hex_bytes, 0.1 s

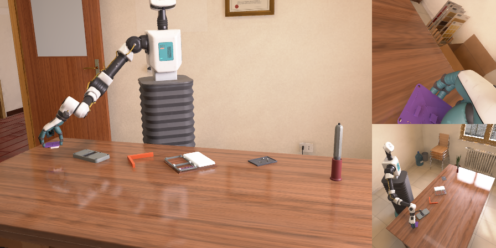R -715 581 1950, -2 100 0, -97 -2 -26, 68, tips 15 4 124, 24 87 125, 6 87 125, -10 42 57, -22 41 52. Base. Camera 653, -1 25 97, 100 4 0

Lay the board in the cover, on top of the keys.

8CB76B7FC8017FD71D72B800800800800800800800800800800800800800800800800800800
